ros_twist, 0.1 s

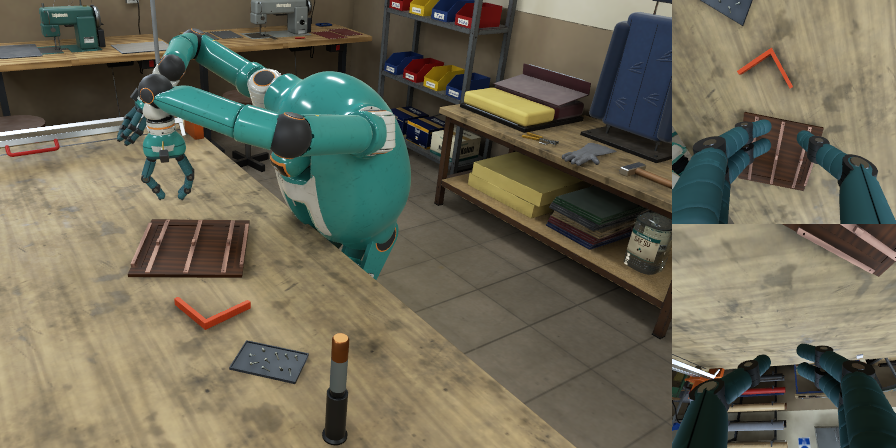R 477 -342 284, 63 -13 -77, 21 98 0, 28, tips 0 -23 146, 12 22 147, -12 22 147. L 539 74 287, -5 2 -100, 88 -48 -5, 28, tips 0 23 146, 12 -22 147, -12 -22 147. Base. Camera 1080 1272 890, -58 -67 -47, -77 64 5

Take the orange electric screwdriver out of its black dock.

right_twist: {linear: {x: 0.000, y: 0.000, z: 0.000}, angular: {x: 0.00, y: 0.00, z: 0.00}}
right_gripper: {position: 0.028}
right_thumb: {thumb_x: 0.000, thumb_y: 0.000, thumb_z: 0.000}
right_index: {index_x: 0.000, index_y: 0.000, index_z: 0.000}
right_middle: {middle_x: 0.000, middle_y: 0.000, middle_z: 0.000}
left_twist: {linear: {x: -0.004, y: 0.006, z: -0.002}, angular: {x: 0.00, y: 0.00, z: 0.00}}
left_gripper: {position: 0.028}
left_thumb: {thumb_x: 0.000, thumb_y: 0.000, thumb_z: 0.000}
left_index: {index_x: 0.000, index_y: 0.000, index_z: 0.000}
left_middle: {middle_x: 0.000, middle_y: 0.000, middle_z: 0.000}
cmd_vel: {linear: {x: 0.012, y: 0.166}, angular: {z: 0.22}}
